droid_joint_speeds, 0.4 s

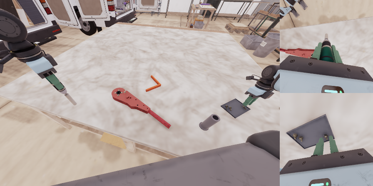R joints 113 72 -107 46 99 -82 149, 408 -727 42, -18 -2 -98, 8 -100 0, 19. L joints 135 47 -96 93 101 -96 -2, 541 279 247, 0 0 -100, 74 68 0, 30. Torso joints 381. Base. Head -10 49. Camera 200 -14 521, 64 -11 -76, -17 -98 0

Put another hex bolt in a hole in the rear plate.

[-0.11, -0.06, 0.01, -0.08, 0.05, 0.06, -0.05, 0.82, 0.00, 0.00, 0.00, 0.00, 0.00, 0.00, 0.00, 1.00, 0.000, 0.000, 0.000, 0.000, 0.00, 0.00]
